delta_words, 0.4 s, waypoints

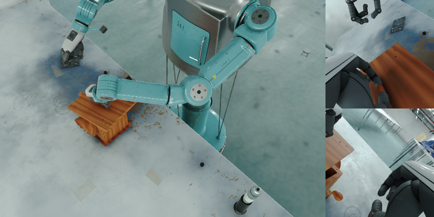R -358 801 820, -11 98 -15, -59 -18 -78, 3, tips 18 34 107, 18 60 108, 6 43 74. L -229 842 641, 7 100 7, 83 -2 -56, 5, tips 19 -32 107, 19 -60 109, 6 -45 63. Base. Camera 1042, 1 80 59, 100 -1 0

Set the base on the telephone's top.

R right 0 close 1t500500500i500500500m500500500 L left 11 down 3 away 21 cw 11 tipright 1 close 5t501489494i501512493m500501501
